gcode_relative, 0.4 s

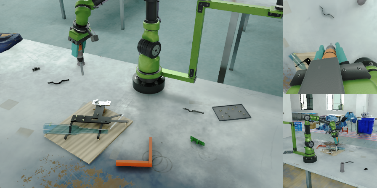R 190 -275 227, -3 -30 -95, -100 8 0, 35. Camera 1054 430 787, -73 -33 -60, -41 91 0

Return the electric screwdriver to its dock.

G91 G1 X-60.7 Y-65.3 Z9.8 A0.0 B0.0 C0.0 S0.4
